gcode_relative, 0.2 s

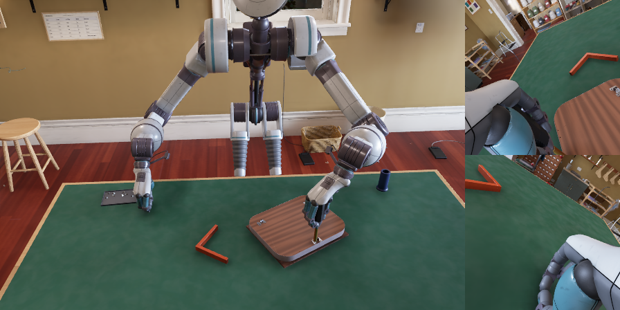R 542 -491 760, 3 2 -100, 99 -10 3, 0, tips 24 48 132, 28 68 135, 9 56 79. L 813 139 917, 0 0 -100, -59 81 0, 22, tips 22 -36 153, 34 -78 154, 9 -80 155. Base. Camera 1793 -144 1795, -85 0 -53, 2 100 -3

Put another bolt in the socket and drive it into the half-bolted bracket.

T1 M100 (thumb) 0.0 -1.0 0.0
T1 M100 (index) 0.0 1.0 0.0
T2 G91 G1 X0.0 Y0.0 Z0.0 A0.0 B0.0 C0.0 S7.3
